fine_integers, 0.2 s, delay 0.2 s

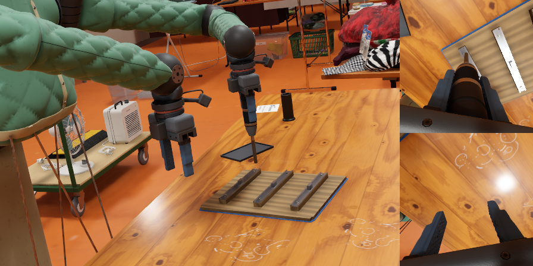R 619 -192 201, 0 0 -100, 87 -50 0, 60. L 644 227 187, 0 0 -100, 64 -77 0, 35. Camera 1190 -1274 635, -41 87 -29, 91 38 -15
61900,-19175,20119,27197,15723,-58,6000,64449,22682,18745,-29538,-10645,-74,3479

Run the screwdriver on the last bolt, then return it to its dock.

61901,-19187,20116,27197,15714,-50,6000,64464,22678,18836,-29537,-10642,-76,2517
